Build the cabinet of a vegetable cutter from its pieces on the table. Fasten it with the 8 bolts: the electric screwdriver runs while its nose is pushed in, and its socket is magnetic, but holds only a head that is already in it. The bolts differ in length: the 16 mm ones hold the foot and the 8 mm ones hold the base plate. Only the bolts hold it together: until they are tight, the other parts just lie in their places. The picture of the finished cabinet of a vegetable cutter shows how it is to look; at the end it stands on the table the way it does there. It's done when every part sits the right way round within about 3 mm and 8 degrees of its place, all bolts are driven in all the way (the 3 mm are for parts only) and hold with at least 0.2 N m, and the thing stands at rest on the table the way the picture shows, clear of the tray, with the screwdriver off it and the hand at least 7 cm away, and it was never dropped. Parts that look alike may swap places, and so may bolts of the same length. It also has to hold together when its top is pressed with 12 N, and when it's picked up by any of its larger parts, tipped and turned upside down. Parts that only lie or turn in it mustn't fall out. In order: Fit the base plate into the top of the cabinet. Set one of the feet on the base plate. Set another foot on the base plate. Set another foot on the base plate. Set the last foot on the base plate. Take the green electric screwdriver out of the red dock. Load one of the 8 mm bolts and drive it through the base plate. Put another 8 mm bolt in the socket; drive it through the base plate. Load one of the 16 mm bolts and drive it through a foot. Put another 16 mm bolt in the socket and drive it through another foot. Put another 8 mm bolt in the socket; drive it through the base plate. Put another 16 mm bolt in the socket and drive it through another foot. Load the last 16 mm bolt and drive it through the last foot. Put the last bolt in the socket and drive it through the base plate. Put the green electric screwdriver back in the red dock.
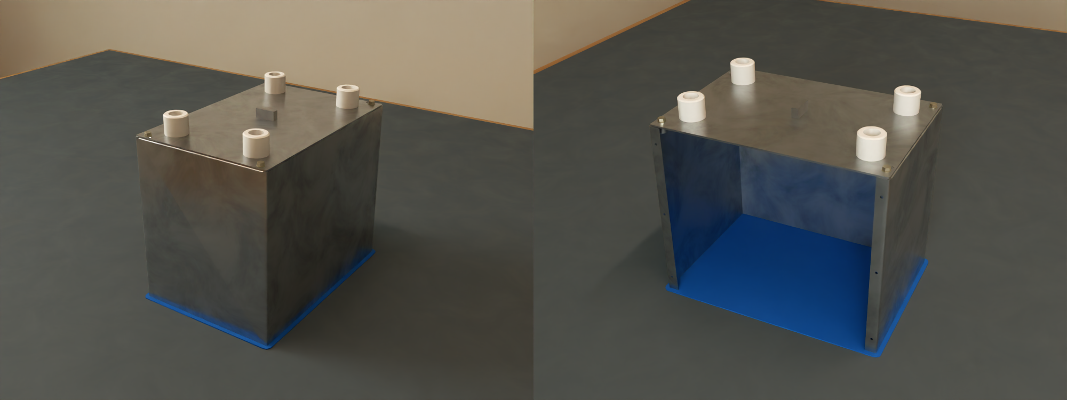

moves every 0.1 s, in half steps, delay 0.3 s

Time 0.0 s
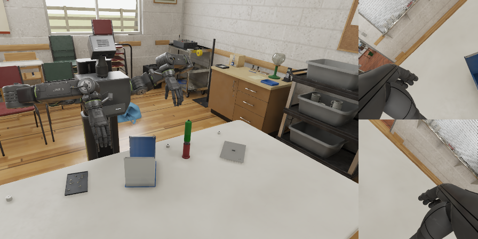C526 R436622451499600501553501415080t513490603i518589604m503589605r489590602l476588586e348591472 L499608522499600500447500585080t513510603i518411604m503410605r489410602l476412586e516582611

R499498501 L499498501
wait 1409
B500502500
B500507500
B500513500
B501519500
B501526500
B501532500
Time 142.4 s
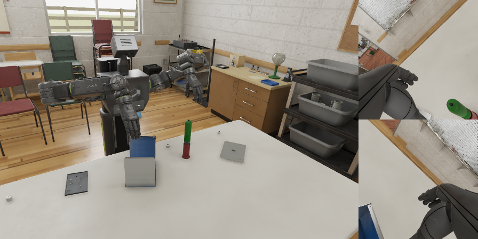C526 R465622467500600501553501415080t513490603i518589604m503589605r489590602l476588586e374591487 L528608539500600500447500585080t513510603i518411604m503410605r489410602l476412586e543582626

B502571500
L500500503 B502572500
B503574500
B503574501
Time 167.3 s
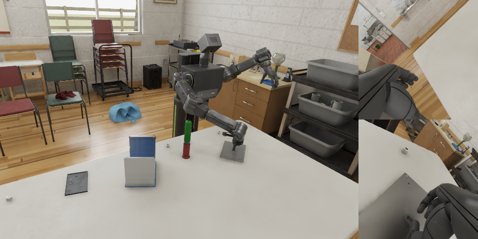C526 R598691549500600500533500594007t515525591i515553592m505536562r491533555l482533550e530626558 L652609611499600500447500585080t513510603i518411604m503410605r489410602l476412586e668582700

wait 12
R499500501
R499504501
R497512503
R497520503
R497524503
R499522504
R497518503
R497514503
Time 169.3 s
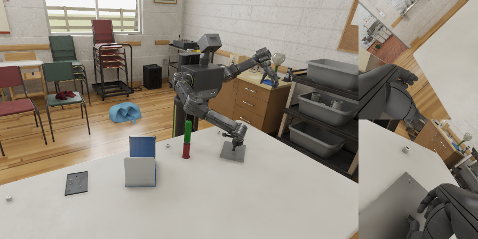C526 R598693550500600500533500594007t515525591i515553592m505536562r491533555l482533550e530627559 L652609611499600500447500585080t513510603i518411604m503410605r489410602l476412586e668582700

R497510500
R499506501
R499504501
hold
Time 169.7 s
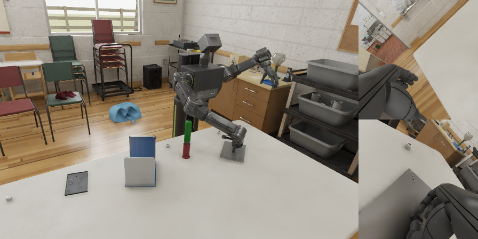C526 R597697550500600500533500594007t515525591i515553592m505536562r491533555l482533550e531630559 L652609611499600500447500585080t513510603i518411604m503410605r489410602l476412586e668582700

hold
Ri499501501
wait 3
Ri500502501
Rt500502500i500499501
Rt500504500i500496501
R499504501t500504500
Ri500496500
Rt500502500i501496500
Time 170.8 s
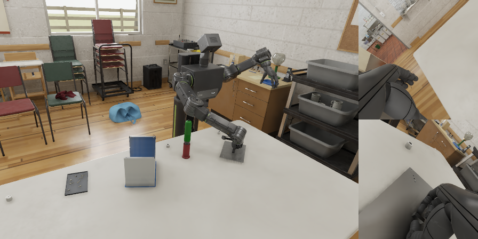C526 R598698550500600500533500594006t515526590i515553591m505536562r491533555l482533550e531630559 L652609611499600500447500585080t513510603i518411604m503410605r489410602l476412586e668582700

R496504501t500502500i501496501
R496506501t500502500i500496501
Rt500498501i500496501
Rt500504498i500497498
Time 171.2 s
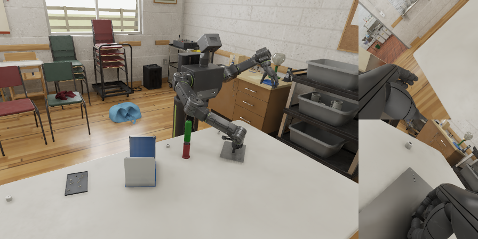C526 R598698550500600500533500594000t515530590i516548591m505536562r491533555l482533550e531630559 L652609612499600500447500585080t513510603i518411604m503410605r489410602l476412586e668582700

R497504500t502510495i502492495m500500498r500500498l500500498
Rt503516490i503488491m500500497l501500498
R497504500t502515492r500500497
R496506501500500500500t502515491i502486491m500500497l501501498
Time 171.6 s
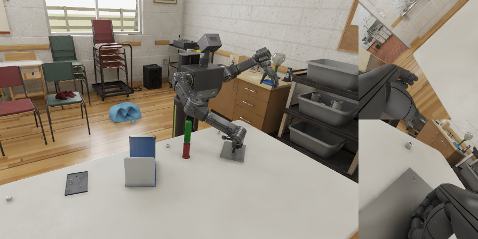C526 R598698550500600500533500594000t514530590i516545590m505536562r491533555l482533550e531630559 L652609612499600500447500585080t513510603i518411604m503410605r489410602l476412586e668582700

Rm500500497r500500498
R497506500r500500498l500500498
Rm500500497r500500498l500500498
Rr500500498
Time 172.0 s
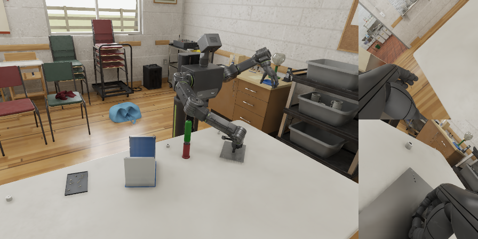C526 R598698550500600500533500594000t514531590i516545590m505536559r492533553l483533548e531630559 L652608612499600500447500585080t513510603i518411604m503410605r489410602l476412586e668582700

Rm500500498r500500498l500500498
Rm500501498r500501498
Rl500501498
Rr500501499
Rm500501499r500501499e493540507
Rl500501499
Rr500501499
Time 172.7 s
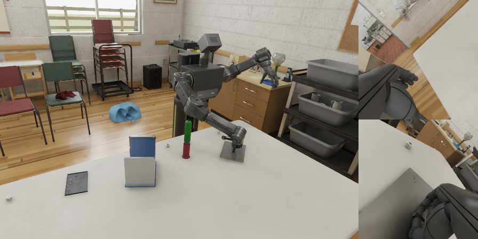C526 R597698550500600500533500594000t514531590i516545590m505537554r492534549l482534544e531630559 L652609612499600500447500585080t513510603i518411604m503410605r489410602l476412586e668582700

hold
Rr500501499
Rt503516491
R497504500
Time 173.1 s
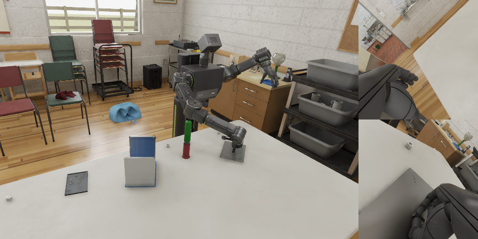C526 R598698550500600500533500594000t514531590i516545591m505538553r492535548l482535543e530635560 L652609612499600500447500585080t513510603i518411604m503410605r489410602l476412586e668582700

R497502500
R497498500e501492499
R497492500
R497484500e500478494
R497472500
R497460500500504500500e493466490
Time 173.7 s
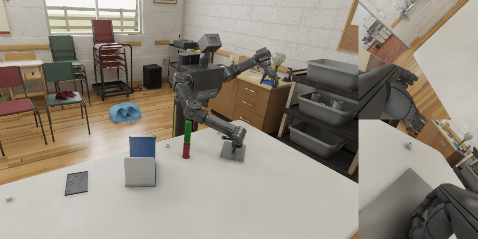C526 R598698550500600500533500594000t514531590i516545591m505538553r492536547l482535542e530635560 L652609611499600500447500585080t513510603i518411604m503410605r489410602l476412586e668582700

R494446500500508500500e487458490
R493436493500516500500e479446487
R489422486500528500500
R484414479500538500500e455442486
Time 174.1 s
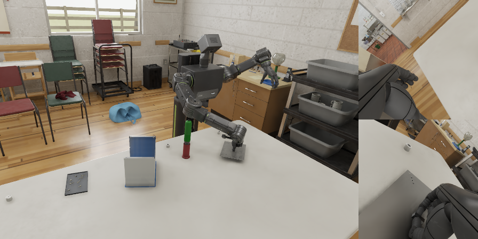C526 R597695550500600500534500594000t514531590i516545592m505538553r492536547l482535542e529631559 L652609611499600500447500585080t513510603i518411604m503410605r489410602l476412586e668582700

R478406468500544500500
R473406456501548499500
R467414442501550499500
R461418428501550499500e452460498
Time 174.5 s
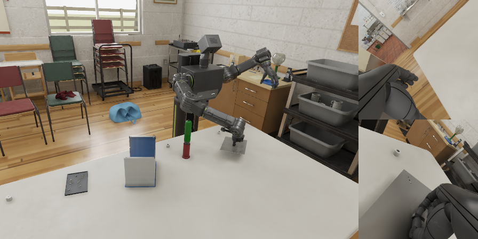C526 R596685548499600499543501590000t514531590i516545592m505538553r492536547l482535542e523622556 L652609611499600500447500585080t513510603i518411604m503410605r489410602l476412586e668583700

R455424417500550500500
R448428410500550500500
R441432406500550500500t504515490
R434436404500550500500
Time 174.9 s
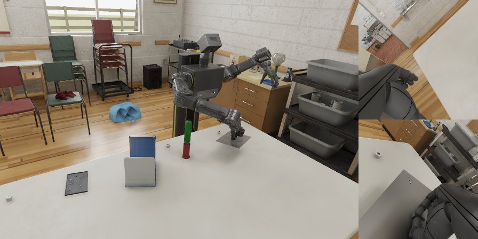C526 R592669539500600500569500573000t514531590i516545592m505538553r492536547l482535542e514614555 L652609611499600500447500585080t513510603i518411604m503410605r489410602l476412586e668582700

R427442400500550500500e470476505
R420448399499550501500
R414454399499550501500
R407458403499550501500
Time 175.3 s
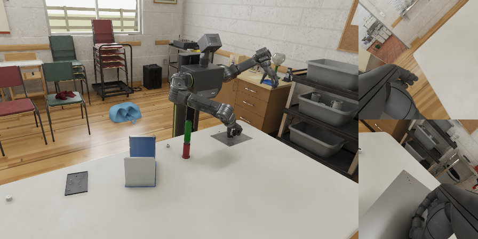C526 R583658523500600500586500550000t514531590i516545592m505538553r492536547l482535542e507610556 L652609611499600500447500585080t513510603i518411604m503410605r489410602l476412586e668582700

R400462408499550499500
R393464415497550500500e475488506
R388470423499550501500
R382474435499550501500
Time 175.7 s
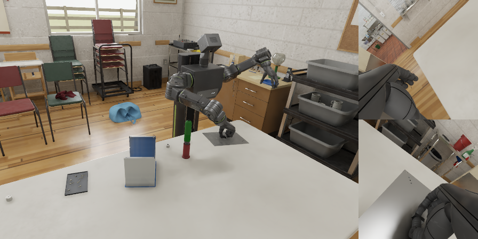C526 R571651508499600501596500527000t514531590i516545592m505538553r492536547l482535542e502607556 L652609611499600500447500585080t513510603i518411604m503410605r489410602l476412586e668582700

R378478445499550501500
R374482454499550501500e441492515
R370486462499550501500
R368488471500550500500
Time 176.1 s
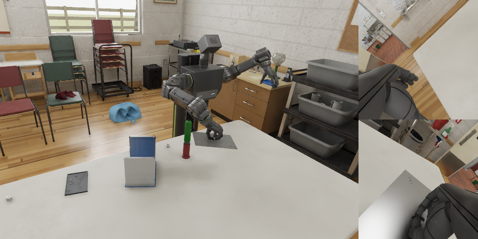C526 R551646493500600501600500495000t514531590i516545592m505538553r492536547l482535542e497605558 L652609611500600500447500585080t513510603i518411604m503410605r489410602l476412586e668583700

R364490481500550500500
R366492491500550500500
R366492500499550501500i503486489
R370496507499550501500
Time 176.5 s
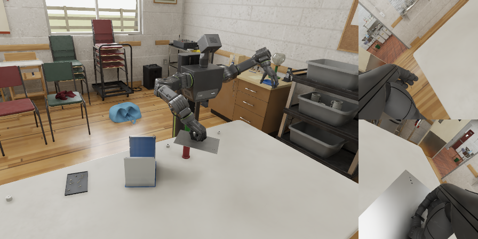C526 R530644485500600501594500467000t514531590i516545592m505538553r492536547l482535542e486605561 L651608611500600500447500585080t513510603i518411604m503410605r489410602l476412586e668582700

R374500511499550501500
R379502515500550500500t503515491
R383502519500550500500
R387502524500550500500
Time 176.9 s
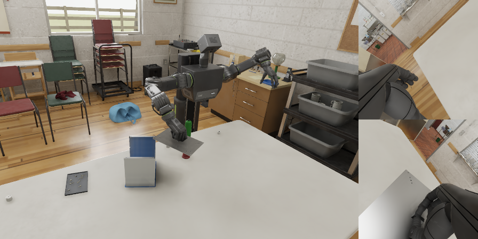C526 R511643484500600501583500444000t515531590i516545592m505538553r492536547l482535542e471606567 L651609611500600500447500585080t513510603i518411604m503410605r489410602l476412586e668582700

R396504526499550501500
R404506526499550501500
R415508523500550500500
R427510523500550500500
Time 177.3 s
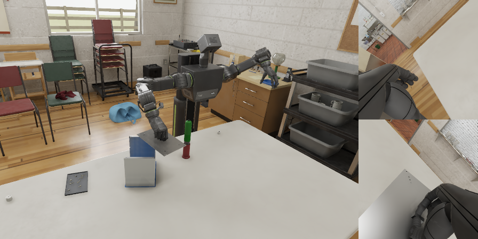C526 R490644486500600501564501423000t515531590i516545592m505538553r492536547l482535542e460609576 L651608611500600500447500585080t513510603i518411604m503410605r489410602l476412586e668582700

R442510519500550500500
R456512516500548500500
R469516512500542500500
R480522509500532500500
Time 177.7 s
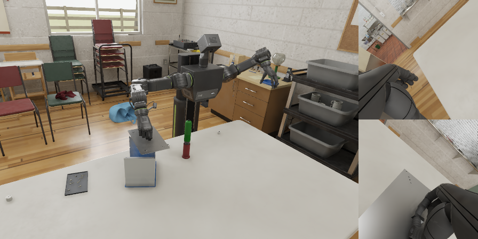C526 R474646489500600501539500408000t515531590i516545592m505538553r492536547l482535542e452614583 L651608611500600500447500585080t513510603i518411604m503410605r489410602l476412586e668582700

R487524507500522500500
R494524506500512500500
R499516504
R500508503499502501500i503485488
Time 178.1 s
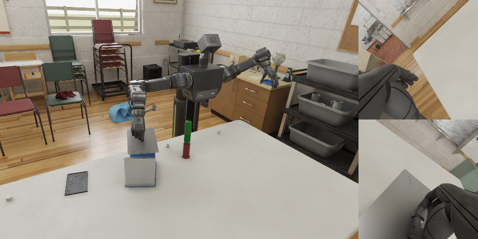C526 R467649491501600501513501401000t515531590i516545592m505538553r492536547l482535542e449616587 L651608611500600500447500585080t513510603i518411604m503410605r489410602l476412586e668582700

hold
hold
hold
hold
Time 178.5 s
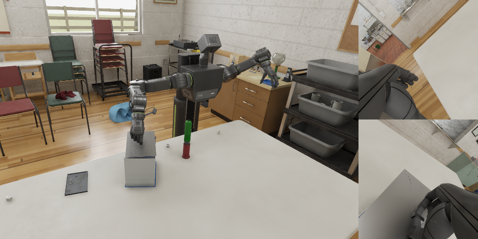C526 R466653491501600501506501400000t515531590i516545592m505538553r492536547l482535542e448617588 L651608611500600500447500585080t513510603i518411604m503410605r489410602l476412586e668582700

hold
hold
hold
hold
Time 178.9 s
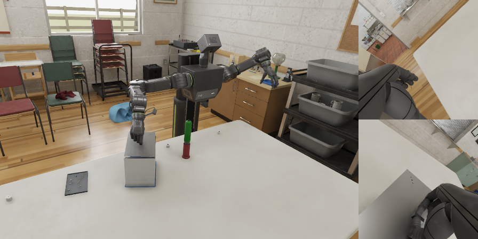C526 R465654491500600500506500400000t515531590i516545592m505538553r492536547l482535542e448617588 L651608611500600500447500585080t513510603i518411604m503410605r489410602l476412586e668582700

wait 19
R500496503501498499500
R499498504
R499500504503494497500
R497502506503492497500
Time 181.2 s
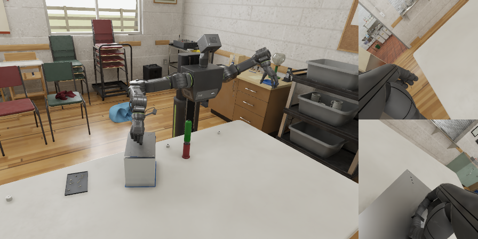C526 R466654491500600500506500400000t515531590i516545592m505538553r492536547l482535542e448617588 L651608611500600500447500585080t513510603i518411604m503410605r489410602l476412586e668582700

R497504503504492496500t502514491
R500506503507496499500
R500506503508498500500
R503506503510500501500
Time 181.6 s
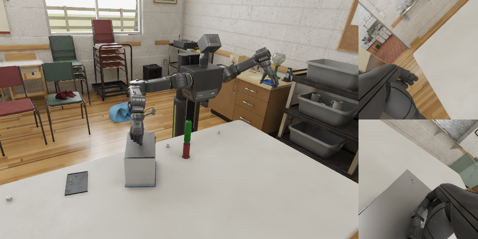C526 R465654492502600502509502400000t515531590i516545592m505538553r492536547l482535542e449617588 L651608611500600500447500585080t513510603i518411604m503410605r489410602l476412586e668582700

R501504504508500500500
R500502503
R500500503503500500500
hold
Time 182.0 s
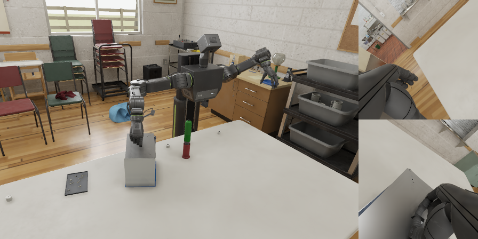C526 R465656492502600507510507401000t515531590i516545591m505538553r492536547l482535542e450616586 L651609611500600500447500585080t513510603i518411604m503410605r489410602l476412586e668582700

hold
hold
R500496503
hold
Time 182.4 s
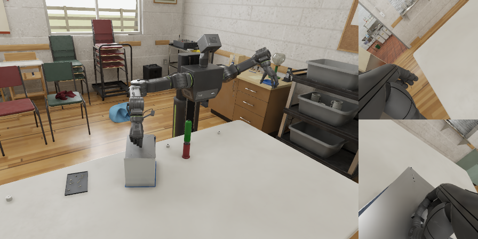C526 R465657492502600509510509401000t515531591i516545591m505538553r492536547l482535542e450616585 L651608611500600500447500585080t513510603i518411604m503410605r489410602l476412586e668582700

hold
hold
Rt502515491
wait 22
R501494504
R501490504
R500486506497500500500
R500482506492500500500
R500478506487500499500
R503476506484502499500
R503478506484504499500
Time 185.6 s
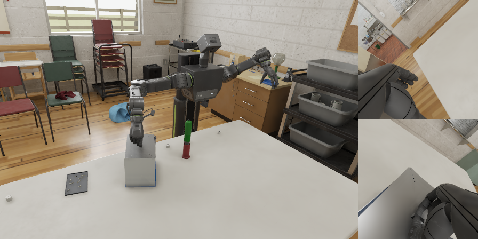C526 R465656492502600509510508401000t515531591i516545591m505538553r492536547l482535542e450616585 L651609611500600500447500585080t513510603i518411604m503410605r489410602l476412586e668582700

R504482504487508499500
R504486501492510500500
R504490501496510499500
R504494501500508500500
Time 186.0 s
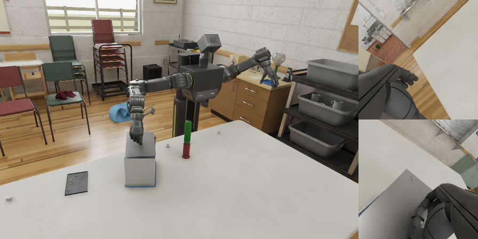C526 R465654492503600501509501400000t515531590i516545592m505538553r492536547l482535542e448617588 L651608611500600500447500585080t513510603i518411604m503410605r489410602l476412586e668582700

R503496503500506500500
hold
hold
hold
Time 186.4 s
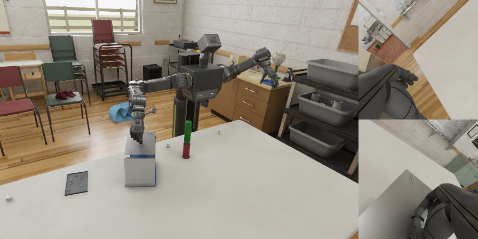C526 R466653492503600498504497400000t515531590i516545592m505538553r492536547l482535542e447618589 L651609611500600500447500585080t513510603i518411604m503410605r489410602l476412586e668582700

hold
hold
hold
hold
hold
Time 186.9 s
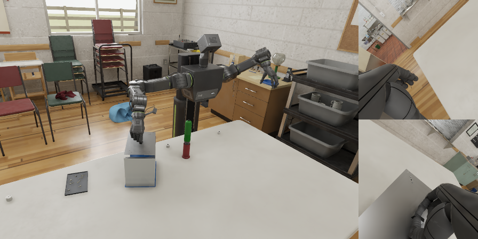C526 R466653492503600498502498400000t515531590i516545592m505538553r492536547l482535542e447618589 L651608611500600500447500585080t513510603i518411604m503410605r489410602l476412586e668582700

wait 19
R500494503500498500500
R500496503501496499500
R499498501504492499500
R497500503506488497500
R497502503507488499500
R497504503507490499500
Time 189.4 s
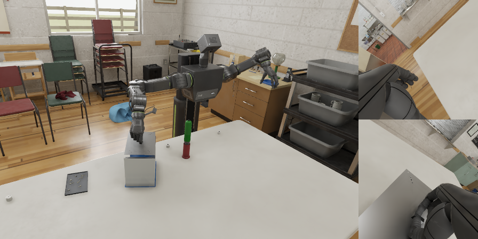C526 R466653492503600498503498400000t515531590i516545592m505538553r492536547l482535542e447617589 L651608611500600500447500585080t513510603i518411604m503410605r489410602l476412586e668582700

R500506503508494500500
R500506503508498500500
R500506503510500501500
R500508503510500501500
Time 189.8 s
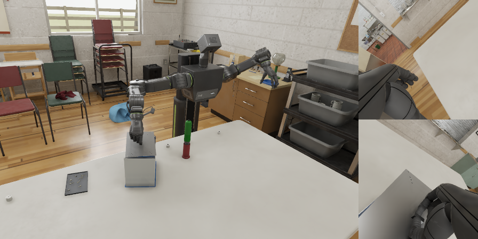C526 R465654492504600503510502401000t515531590i516545592m505538553r492536547l482535542e448617588 L651608611500600500447500585080t513510603i518411604m503410605r489410602l476412586e668582700

R500506503508500500500
R500504503506500500500
R503502503
hold
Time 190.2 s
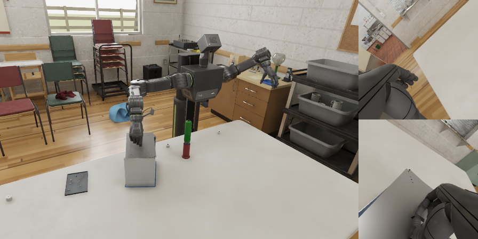C526 R465656492504600508511508401000t515531591i516545591m505538553r492536547l482535542e450616586 L651608611500600500447500585080t513510603i518411604m503410605r489410602l476412586e668582700

R503498503501500501500
hold
hold
hold
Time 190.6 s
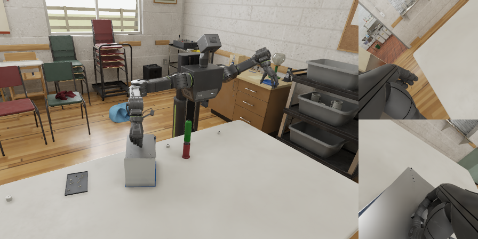C526 R465657492504599510511510401000t515531591i516545591m505538553r492536547l482535542e451615585 L651608611500600500447500585080t513510603i518411604m503410605r489410602l476412586e668582700

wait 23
R501496501500502500500
R504496501500504500500
R507496501500506500500
R509496503501508501500
R509496503501508501500
